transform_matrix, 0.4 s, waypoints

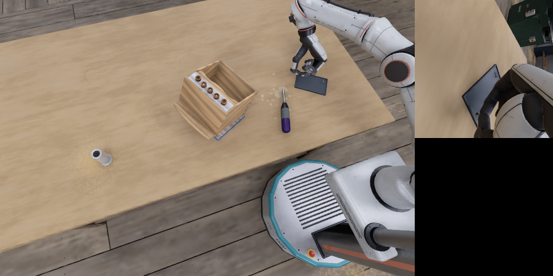R 635 82 30, -39 39 -83, -44 -88 -20, 0, tips 25 58 154, 27 74 156, 9 62 96, -14 59 85, -31 57 77. Base. Camera 198 706 838, 32 -14 -94, -32 -95 3
matrix: 0.809 -0.438 -0.391 0.635 -0.286 -0.876 0.389 0.082 -0.513 -0.203 -0.834 0.030; gripper: 0.000; thumb: 0.025 0.058 0.154; index: 0.027 0.074 0.156; middle: 0.009 0.062 0.096; ring: -0.014 0.059 0.085; little: -0.031 0.057 0.077
base: 0.000 0.000 0.000

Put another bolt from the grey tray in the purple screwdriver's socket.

matrix: 0.838 -0.001 -0.545 0.637 0.211 -0.922 0.326 0.095 -0.503 -0.388 -0.772 0.029; thumb: 0.025 0.061 0.153; index: 0.027 0.072 0.156; middle: 0.009 0.063 0.097; little: -0.030 0.057 0.078
